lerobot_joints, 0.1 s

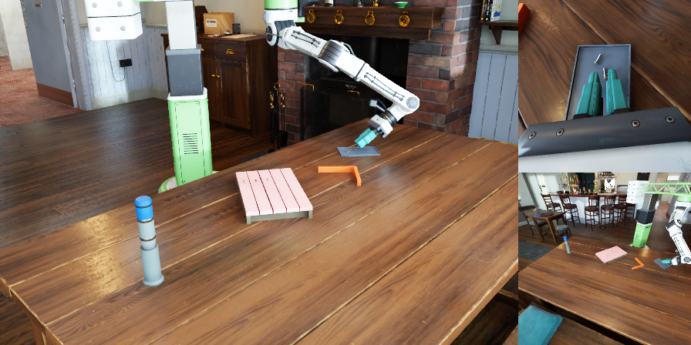R joints 70 84 -125 57 -94 106 159, 576 -410 34, -78 -10 -61, -13 99 0, 12. Torso joints 375. Base. Camera 47 -2172 625, 7 93 -36, 100 -9 -3
{"j1.pos": 70.1, "j2.pos": 84.3, "j3.pos": -125.3, "j4.pos": 56.6, "j5.pos": -93.6, "j6.pos": 106.3, "j7.pos": 158.9, "grip.pos": 13, "t1.pos": 374.8, "forward.pos": 0.0, "left.pos": 0.0, "turn_left.pos": 0.0}

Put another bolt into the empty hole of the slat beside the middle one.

{"j1.pos": 71.1, "j2.pos": 84.3, "j3.pos": -125.8, "j4.pos": 57.8, "j5.pos": -94.0, "j6.pos": 105.7, "j7.pos": 159.1, "grip.pos": 11, "t1.pos": 374.8, "forward.pos": 0.0, "left.pos": 0.0, "turn_left.pos": 0.0}
